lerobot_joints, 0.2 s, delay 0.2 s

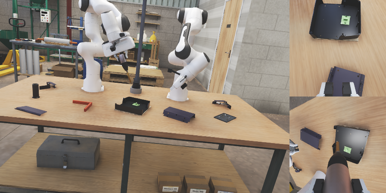R joints 31 -21 -1 144 27 42 26, 451 -91 347, 10 41 -91, -21 -88 -42, 37. L joints 15 -4 -11 149 48 54 43, 450 244 190, -15 -61 -78, -97 26 -2, 12. Camera 1781 46 527, -95 2 -30, -1 99 10
{"right_j1.pos": 31.2, "right_j2.pos": -21.1, "right_j3.pos": -0.7, "right_j4.pos": 144.2, "right_j5.pos": 26.9, "right_j6.pos": 41.9, "right_j7.pos": 26.4, "right_grip.pos": 46, "left_j1.pos": 15.2, "left_j2.pos": -4.3, "left_j3.pos": -11.2, "left_j4.pos": 148.7, "left_j5.pos": 47.9, "left_j6.pos": 54.4, "left_j7.pos": 43.4, "left_grip.pos": 15}

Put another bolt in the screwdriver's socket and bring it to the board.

{"right_j1.pos": 38.2, "right_j2.pos": -15.3, "right_j3.pos": 3.6, "right_j4.pos": 141.4, "right_j5.pos": 38.2, "right_j6.pos": 31.2, "right_j7.pos": 26.6, "right_grip.pos": 34, "left_j1.pos": 14.4, "left_j2.pos": -4.0, "left_j3.pos": -12.2, "left_j4.pos": 147.8, "left_j5.pos": 47.7, "left_j6.pos": 56.8, "left_j7.pos": 44.1, "left_grip.pos": 15}
